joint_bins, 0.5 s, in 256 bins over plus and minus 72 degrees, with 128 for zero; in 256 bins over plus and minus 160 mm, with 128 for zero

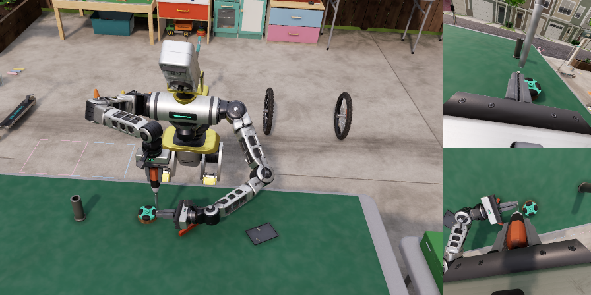R joints 116 15 -96 75 -66 97 -120, 470 -43 279, 0 0 -100, 0 -100 0, 30. L joints 50 30 -65 81 -41 48 -88, 470 -35 90, -3 -99 -14, -100 3 0, 2. Torso joints 321. Base. Camera 1525 248 1286, -78 -4 -62, -9 99 5

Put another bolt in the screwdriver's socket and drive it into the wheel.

128 128 128 128 128 128 128 0 131 130 128 132 127 127 132 7 128 128 128 128
